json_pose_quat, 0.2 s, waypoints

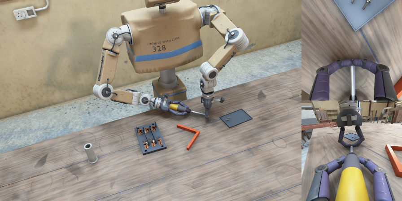R 278 0 34, 49 83 -25, 84 -53 -11, 26, tips 0 -21 146, 0 21 146. L 342 109 -3, 0 0 -100, 87 -50 0, 0, tips 0 8 129, 0 -7 128. Base. Camera 1372 -416 1025, -78 16 -61, 29 95 -12
{"right": {"position": [0.278, 0.000, 0.034], "rotation": [0.333, -0.707, -0.352, -0.515], "gripper": 0.026, "thumb": [0.000, -0.021, 0.146], "index": [0.000, 0.021, 0.146]}, "left": {"position": [0.342, 0.109, -0.003], "rotation": [0.000, 0.867, 0.499, 0.000], "gripper": 0.000, "thumb": [0.000, 0.008, 0.129], "index": [0.000, -0.007, 0.128]}, "base": [0.000, 0.000, 0.000]}

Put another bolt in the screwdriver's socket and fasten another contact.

{"right": {"position": [0.278, 0.001, 0.034], "rotation": [0.353, -0.720, -0.325, -0.501], "gripper": 0.011, "thumb": [0.000, 0.000, 0.138], "index": [0.000, -0.012, 0.129]}, "left": {"position": [0.341, 0.109, -0.005], "rotation": [0.000, 0.866, 0.500, 0.000], "thumb": [0.000, 0.006, 0.129], "index": [0.000, -0.001, 0.125]}}
